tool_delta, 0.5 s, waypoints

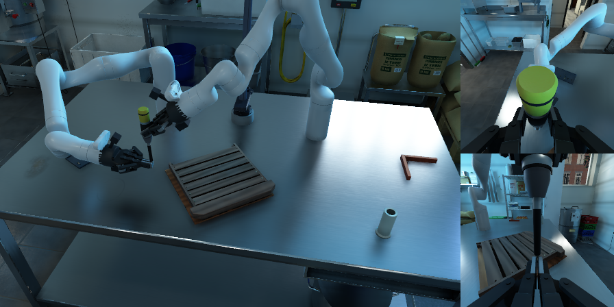R -286 789 966, 97 12 -19, -19 0 -98, 2. L -252 645 961, -81 58 8, 10 1 99, 31. Camera 914, 0 61 79, 100 0 0

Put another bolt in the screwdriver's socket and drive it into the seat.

R502500500500501500498 L492501505499500499469
